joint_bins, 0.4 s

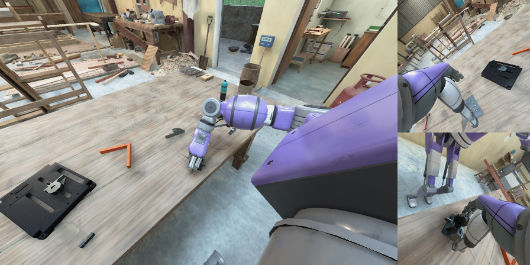R joints 52 66 -36 103 106 -76 -106, 395 -263 35, 22 12 -97, -49 87 0, 75, tips 15 2 124, 23 92 125, 6 92 126, -10 40 66. L joints 48 98 10 110 94 -79 22, 442 407 372, 0 0 -100, -100 0 0, 96, tips 15 12 123, 21 -106 124, 4 -106 125, -13 -107 122. Torso joints 387. Base. Head -43 45. Camera 159 -56 509, 51 -48 -71, -69 -73 0

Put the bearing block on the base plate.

132 129 121 126 130 131 125 200 128 128 128 128 128 128 128 128 128 128 128 128 128 128 128 128 128 128 128 255 128 128 128 128 128 128 128 128 128 128 128 128 128 128 128 128 128 128
